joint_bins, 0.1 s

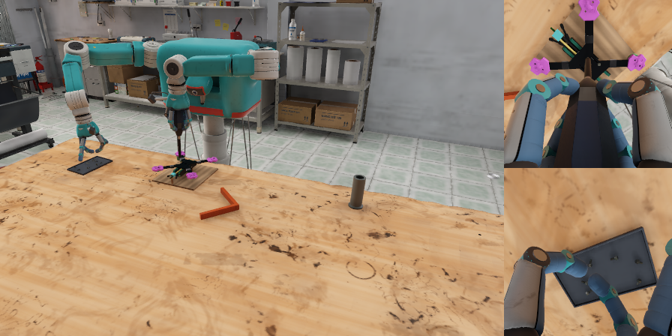R joints 82 63 -96 95 -79 58 -61, 484 -277 68, 0 15 -99, 25 -96 -15, 7, tips 0 -10 111, 96 0 109, 0 10 111, -96 0 108. L joints 92 44 -76 103 -80 83 -14, 422 86 207, -3 -8 -100, -3 -100 9, 28, tips 0 21 122, 21 0 122, 0 -21 122, -20 0 122. Torso joints 412. Base. Camera 1450 790 635, -83 -34 -44, -38 93 0

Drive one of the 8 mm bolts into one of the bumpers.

129 121 119 117 127 127 141 14 128 128 128 128 128 128 128 128 128 128 128 128 128 128 125 131 124 130 126 26 128 128 128 128 128 128 128 128 128 128 128 128 129 128 128 128
